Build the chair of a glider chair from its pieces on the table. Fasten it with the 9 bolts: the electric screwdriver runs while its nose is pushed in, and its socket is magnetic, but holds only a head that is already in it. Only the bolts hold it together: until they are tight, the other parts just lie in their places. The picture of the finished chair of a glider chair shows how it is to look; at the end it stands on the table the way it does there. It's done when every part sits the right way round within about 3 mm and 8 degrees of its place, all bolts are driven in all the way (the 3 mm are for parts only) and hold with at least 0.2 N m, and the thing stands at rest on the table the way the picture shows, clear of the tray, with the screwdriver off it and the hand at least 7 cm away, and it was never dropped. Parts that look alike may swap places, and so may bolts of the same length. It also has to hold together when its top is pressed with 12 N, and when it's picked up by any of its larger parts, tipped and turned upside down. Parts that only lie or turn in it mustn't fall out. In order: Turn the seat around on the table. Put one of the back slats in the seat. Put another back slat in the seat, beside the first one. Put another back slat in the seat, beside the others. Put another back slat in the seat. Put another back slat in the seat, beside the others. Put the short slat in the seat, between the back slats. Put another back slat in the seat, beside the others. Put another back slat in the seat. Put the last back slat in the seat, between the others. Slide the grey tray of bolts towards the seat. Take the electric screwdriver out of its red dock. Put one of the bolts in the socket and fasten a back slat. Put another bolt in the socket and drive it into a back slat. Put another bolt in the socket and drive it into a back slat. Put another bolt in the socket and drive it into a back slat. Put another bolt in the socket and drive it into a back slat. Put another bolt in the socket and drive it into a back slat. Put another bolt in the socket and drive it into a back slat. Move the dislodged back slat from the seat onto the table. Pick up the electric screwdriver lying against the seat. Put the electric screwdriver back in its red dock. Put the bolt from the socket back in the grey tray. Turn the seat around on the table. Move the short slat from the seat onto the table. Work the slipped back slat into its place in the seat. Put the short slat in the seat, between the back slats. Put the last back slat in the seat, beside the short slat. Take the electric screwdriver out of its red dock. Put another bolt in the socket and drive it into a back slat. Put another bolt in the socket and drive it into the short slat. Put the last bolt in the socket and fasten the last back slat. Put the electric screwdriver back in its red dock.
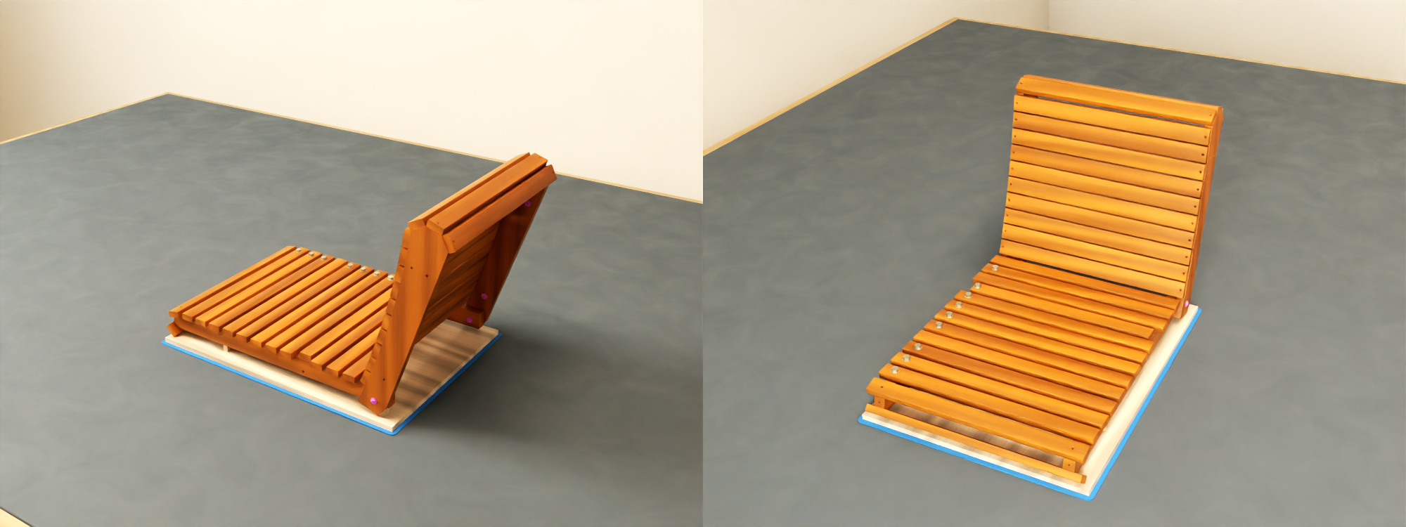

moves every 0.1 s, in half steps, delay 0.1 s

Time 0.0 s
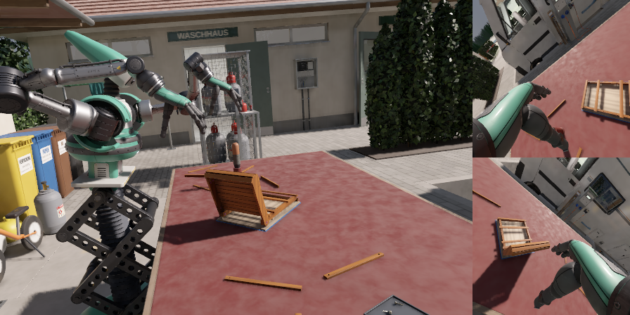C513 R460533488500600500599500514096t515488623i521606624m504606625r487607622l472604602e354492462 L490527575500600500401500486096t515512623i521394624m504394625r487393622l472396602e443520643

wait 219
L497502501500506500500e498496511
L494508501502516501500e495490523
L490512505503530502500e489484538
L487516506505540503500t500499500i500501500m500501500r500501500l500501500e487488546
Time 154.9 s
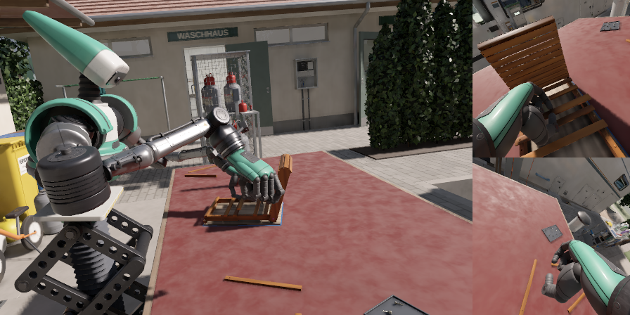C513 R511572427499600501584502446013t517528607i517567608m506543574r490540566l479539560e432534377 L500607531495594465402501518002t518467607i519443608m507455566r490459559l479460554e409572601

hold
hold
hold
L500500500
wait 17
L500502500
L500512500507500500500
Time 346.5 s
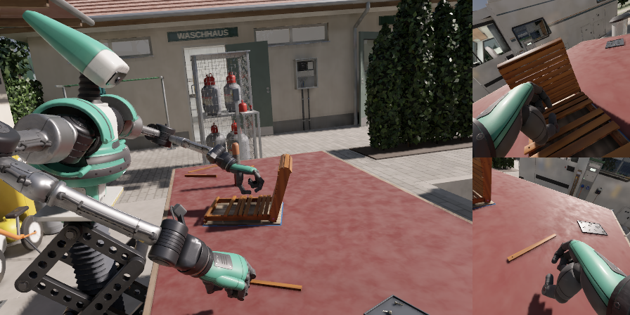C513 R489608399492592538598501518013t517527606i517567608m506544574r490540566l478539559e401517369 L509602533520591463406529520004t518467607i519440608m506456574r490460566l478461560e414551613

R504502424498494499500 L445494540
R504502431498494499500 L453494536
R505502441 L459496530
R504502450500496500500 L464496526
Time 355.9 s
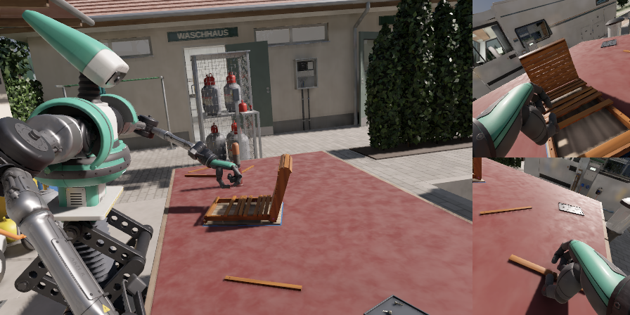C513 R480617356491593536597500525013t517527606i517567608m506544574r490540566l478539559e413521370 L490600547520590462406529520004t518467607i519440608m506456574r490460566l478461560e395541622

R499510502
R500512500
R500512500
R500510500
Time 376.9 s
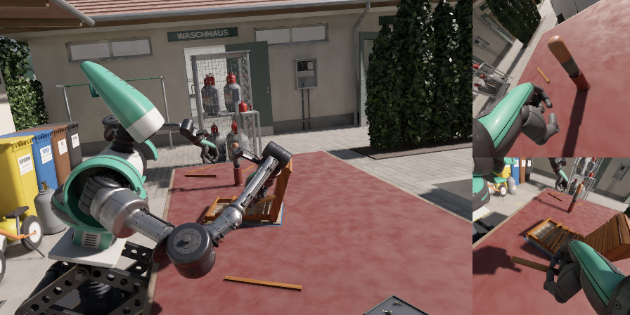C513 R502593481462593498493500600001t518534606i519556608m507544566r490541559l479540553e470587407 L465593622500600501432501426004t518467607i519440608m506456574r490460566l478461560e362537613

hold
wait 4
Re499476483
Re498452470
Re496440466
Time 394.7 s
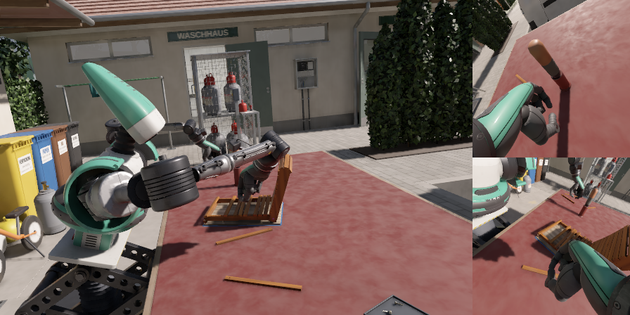C513 R499588475466593490481504598000t517539605i519550607m507544566r490541559l479540553e466545398 L468596616494598483414487451004t518467607i519440608m506456574r490460566l478461560e364542615

R513478432497536486500 L531518415475560502500
R515476429497538486500 L533518402477560502500
R517474427498538484500 L532516397480556501500t499502500i499498500
R518476428498536484500 L530516393484552499500t499507501i498494499
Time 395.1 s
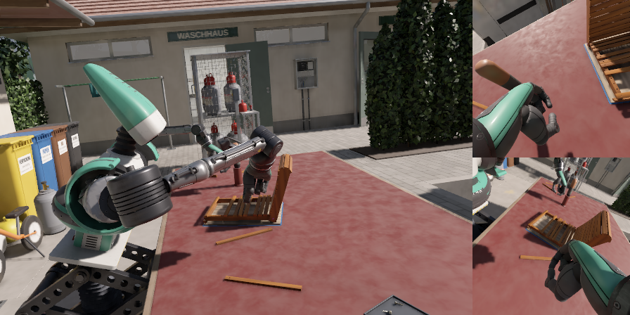C513 R502583460475597497510506599000t517539605i519550607m507544566r490541559l479540553e452547384 L475600596481594471402479497004t518467607i518439608m506456574r490460566l478461560e377552622

R518478428497536483500 L528514392485548497500i499494499
R517478430495536485500e447518468 L528512392486544496500t500504500
R515480433497536486500 L527512393488542497500t500501499
R513480439499534487500 L527510393491540496500
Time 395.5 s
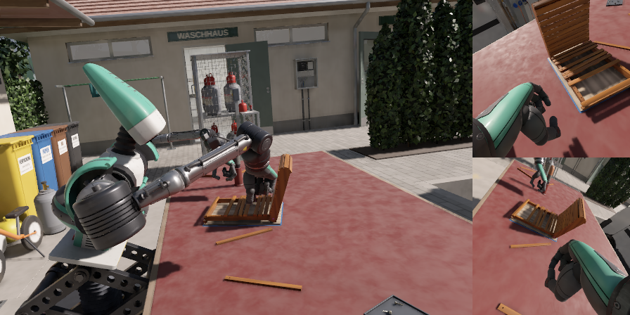C513 R506579447484599500532505594000t517539605i519550607m507544566r490541559l479540553e443551379 L480602577474592470405482526013t517473607i517433607m506456574r490460566l478461560e388559626

R513484444498530489500 L525512392491540496500
R512484448498528489500 L526510390492538497500e598556490
R509484453497524491500 L526508390493536496500
R507484459497522491500 L525506389494534494500
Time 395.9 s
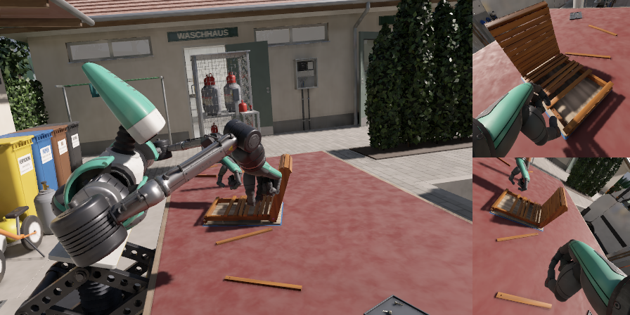C513 R509576436492600502552503585000t517539605i519550607m507544566r490541559l479540553e435555375 L485605555468591473416485552013t517473607i518433607m506456574r490460566l478461560e407571626

R508490462498520492500 L522510390493534496500
R508492469498518492500 L525508389493532496500
R506492473499514494500 L526506390494530494500e596534448
R504490479499512494500 L525506389494530494500
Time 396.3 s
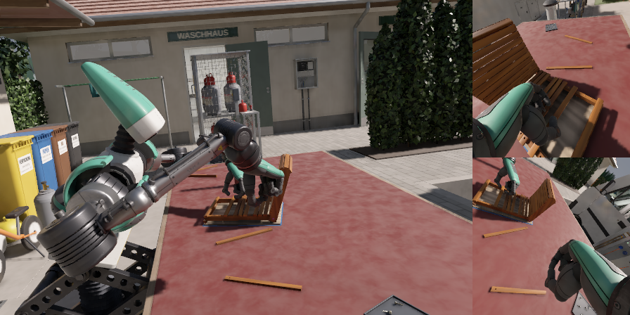C513 R511574429498600501563500578000t517539605i519550607m507544566r490541559l479540553e431558373 L490606533464591477430490571013t517473607i517433607m506456574r490460566l478461560e427581618

R504492483498510496500 L522506390494530494500
R502494489 L522506390495528492500
L521510392495526492500
L520512396497526493500e565508423
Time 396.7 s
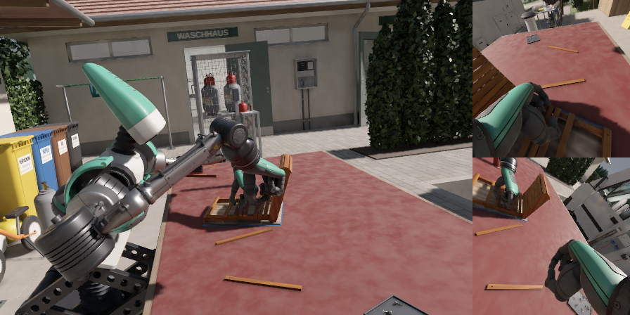C513 R511573426500600500567500574000t517539605i519550607m507544566r490541559l479540553e430560373 L494608511464591482446495584013t517473607i517433607m506456574r490460566l478461560e445586605

L519512402496524495500
L517512416496520495500
L515516426496516495500
L514520442498512496500
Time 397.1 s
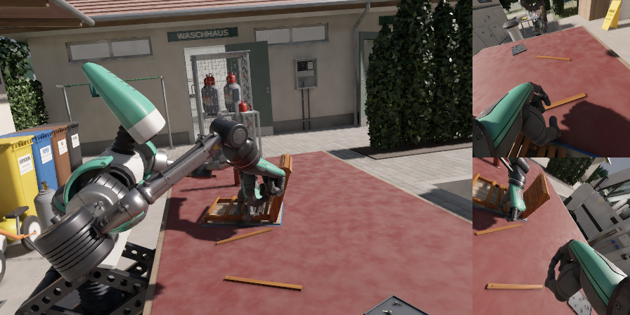C513 R511573426500600500567500574000t517539605i519550607m507544566r490541559l479540553e429560373 L497610493464592486460498592013t517473607i517433607m506456574r490460566l478461560e457587588

L510524456498510496500
L504526476
L501526491
L500518500
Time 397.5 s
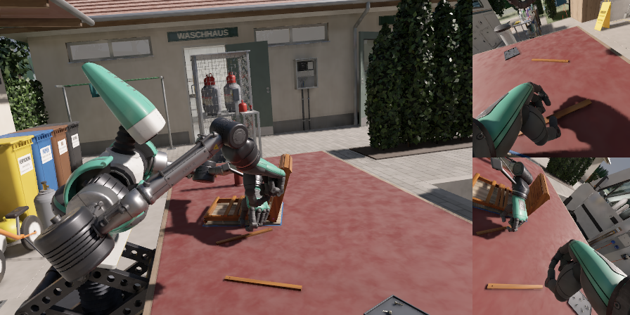C513 R511573426500600500567500574000t517539605i519550607m507544566r490541559l479540553e429560373 L499615485464593487466500594013t517473607i518433607m506456574r490460566l478461560e461589580

hold
L500500500
L500500500
hold
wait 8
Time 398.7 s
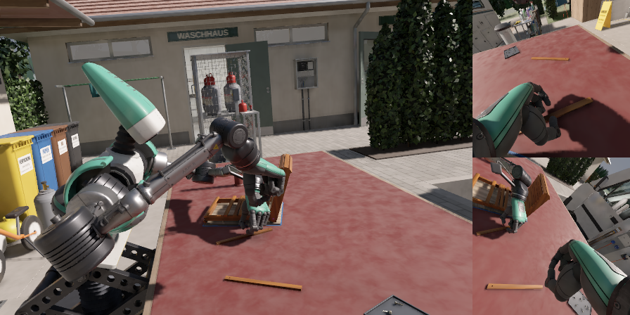C513 R511573426500600500567500574000t517539605i519550607m507544566r490541559l479540553e429560373 L499617485465593487465500594013t517473607i518433607m506456574r490460566l478461560e460591580

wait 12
L499504502
L499508502
L499512502
L500512500
L500510500
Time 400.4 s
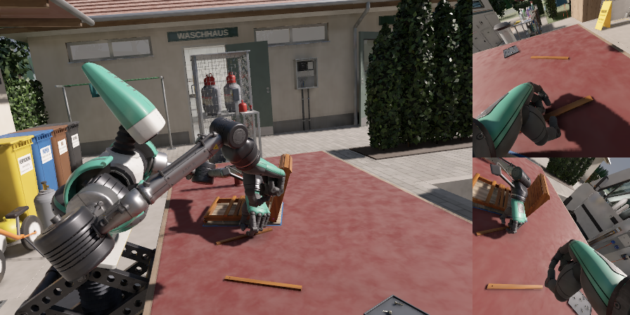C513 R511573426500600500567500574000t517539605i519550607m507544566r490541559l479540553e429560373 L499619485465593487465500594013t517473607i517433607m506456574r490460566l478461560e460592580

L500508500
L499508502
L499508502
L500506500
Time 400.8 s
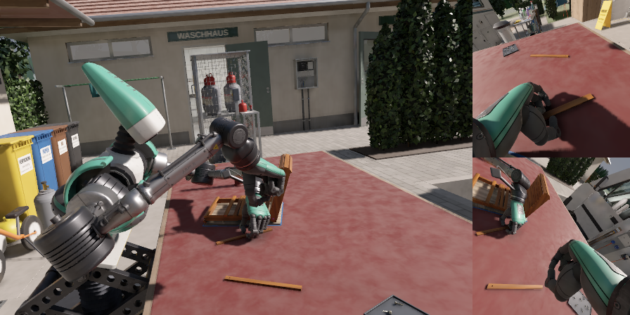C513 R511573426500600500567500574000t517539605i519550607m507544566r490541559l479540553e429560373 L499621485464593487465500594013t517473607i517433607m506456574r490460566l478461560e460592580

hold
L500502500
L500502500
L500504500
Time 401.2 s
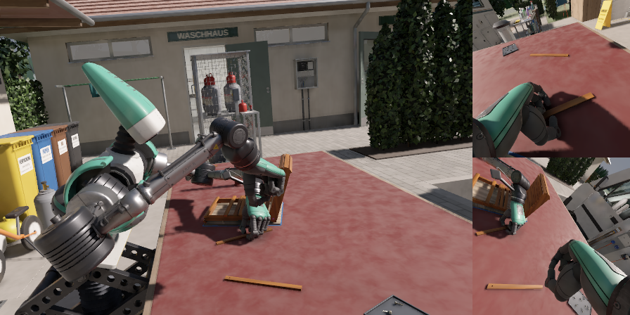C513 R511573426500600500567500574000t517539605i519550607m507544566r490541559l479540553e429560373 L499622485465593487465500594013t517473607i517433607m506456574r490460566l478461560e459593580

hold
L500500500
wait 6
L498498499
L498496499
Lt500495500i500504500
L500496500
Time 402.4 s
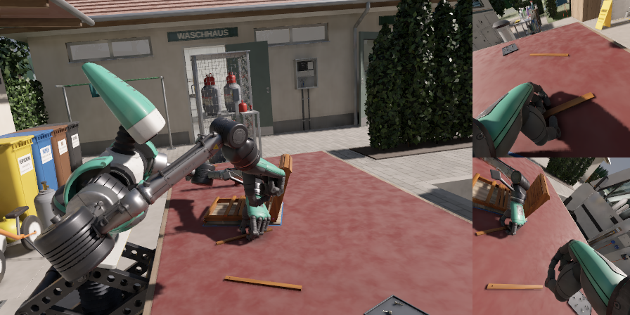C513 R511573426500600500567500574000t517539605i519550607m507544566r490541559l479540553e429560373 L499622485465593487465500594013t517473606i518433607m506456574r490460566l478461560e459593580

Li500504501
Lt500498500i500505500
Li501505500
Lt500499500i501505500
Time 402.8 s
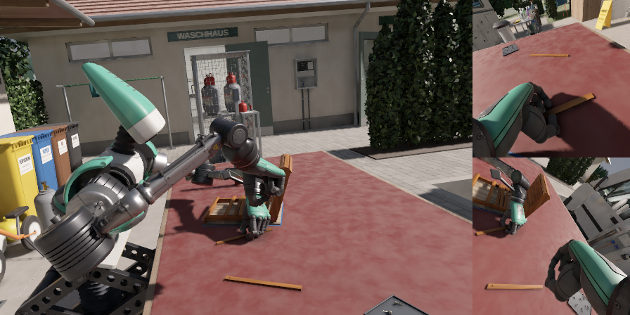C513 R511573426500600500567500574000t517539605i519550607m507544566r490541559l479540553e429560373 L499621485465593487465500594006t517468606i518438608m506456574r490460566l478461560e459593580

Lt500498500i500505500
Lt500497500i500505500
Lt500498500i500503500
Lt501499498i501502498m500500499r500500499l501500499
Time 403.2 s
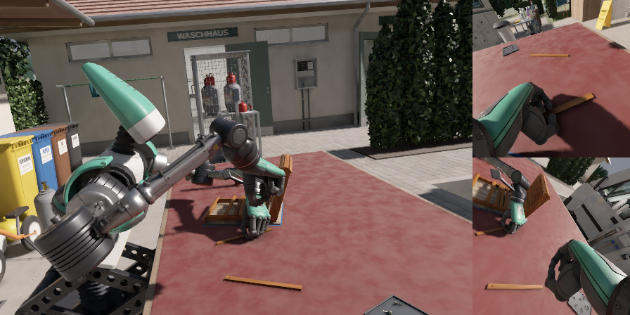C513 R511573426500600500567500574000t517539605i519550607m507544566r490541559l479540553e429560373 L499621485465593487465500594002t517467607i518443609m506456574r490460566l478461560e459593580

Lt501498498i501503497m500500497r500500497l501500497
Lt501497498i501505498
Lt500496498m500500497r500500497l500500497
Lm500500497r500500497l500500497
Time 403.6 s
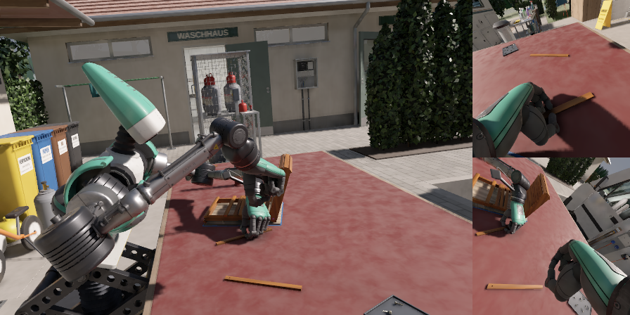C513 R511573426500600500567500574000t517539605i519550607m507544566r490541559l479540553e429560373 L499621485465593487465500594002t518467606i519443608m506456572r490460564l479461558e459593580

Lm500500497
Lm500500497r500499497l500499498
Lm500500497
Ll500499499
hold
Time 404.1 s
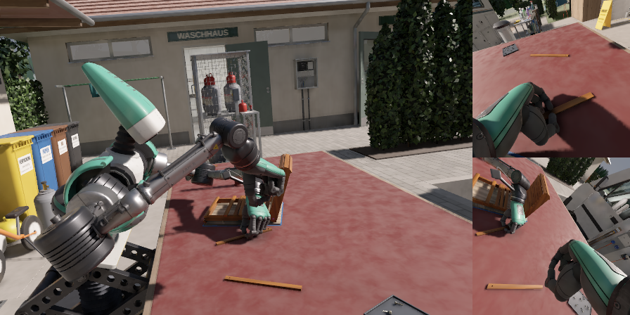C513 R511573426500600500567500574000t517539605i519550607m507544566r490541559l479540553e429560373 L499621485465593487465500594002t518467607i519443609m507456567r490459560l479460554e459593580

hold
Li501504497
hold
L497490501
L497474501
L499452504500498500500
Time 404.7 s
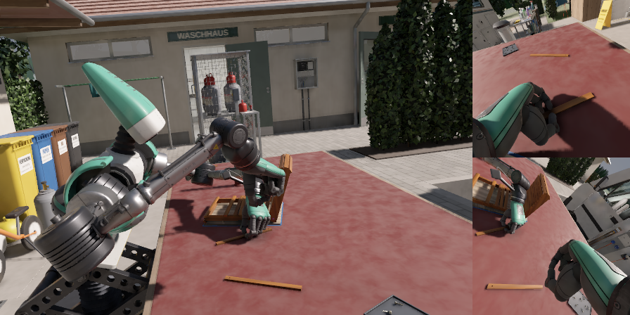C513 R511573426500600500567500574000t517539605i519550607m507544566r490541559l479540553e429560373 L499621485465593487465500594002t518467607i519443608m507456566r490459559l479460554e459592580

L499438509500494500500
L497424522500486500500
L494416539500476500500
L490420563500464500500
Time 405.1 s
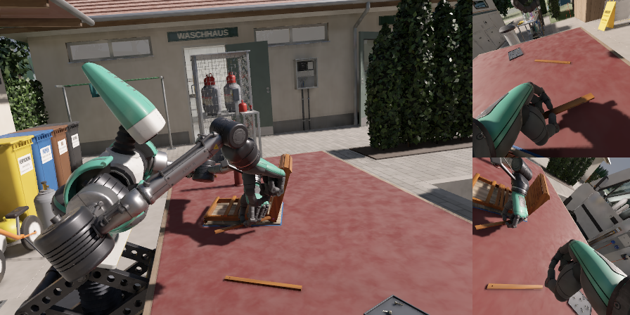C513 R511573426500600500567500574000t517539605i519550607m507544566r490541559l479540553e429560373 L499610487465593485461500592002t518466607i519443608m507456566r490459559l479460554e460588582

L485432581503454499500e459466585
L482448593503446499500
L483460599503442499500
L482476601503440499500
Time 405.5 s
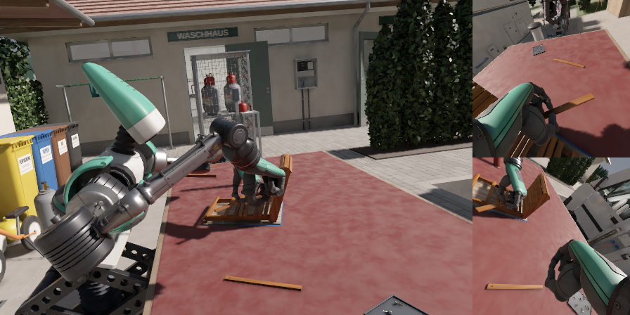C513 R511573426500600500567500574000t517539605i519550607m507544566r490541559l479540553e429560373 L497596501472593477435500576002t518466607i519443608m507456566r490459559l479460554e453582598

L483486603504438498500
L480502599504440498500
L481518591503446499500
L485534574503456499500
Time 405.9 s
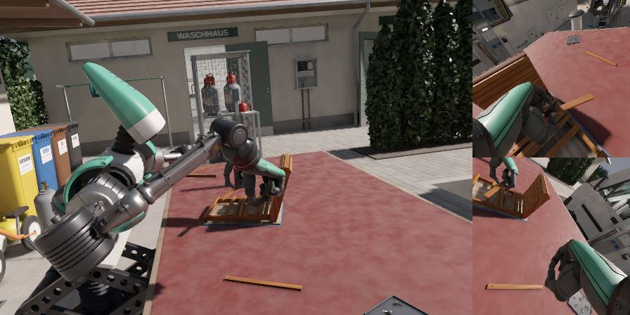C513 R511573426500600500567500574000t517539605i519550607m507544566r490541559l479540553e429560373 L494593521486594469410501543002t518466607i519443608m507456566r490459559l479460554e435578614

L488548554503468499500e436490532
L493554533502480501500
L497552519502490501500
L499542509502496501500
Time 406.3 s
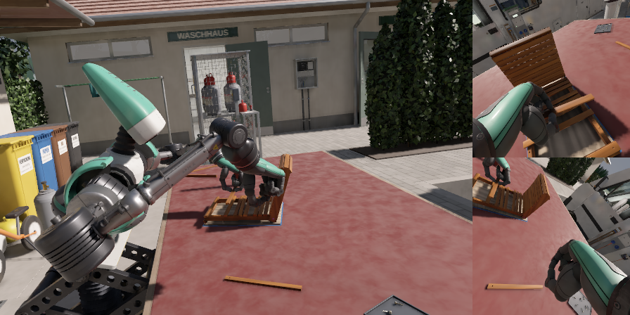C513 R511573426500600500567500574000t517539605i519550607m507544566r490541559l479540553e430560373 L492601533494594467402501519002t518466607i519443608m507456566r490459559l479460554e422576622

L498534503
L499522502
L500510500
hold
